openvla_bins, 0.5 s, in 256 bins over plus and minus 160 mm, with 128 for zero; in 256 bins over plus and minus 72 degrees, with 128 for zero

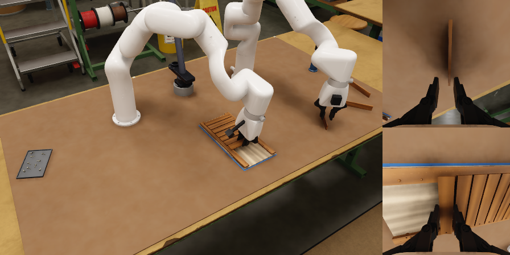R 210 43 1295, -11 64 76, -51 -69 51, 25. L 576 -59 1374, 1 77 63, 99 8 -11, 28. Camera 900, -1 -77 -64

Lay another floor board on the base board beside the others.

129 128 128 128 128 128 114 130 151 143 128 128 128 51
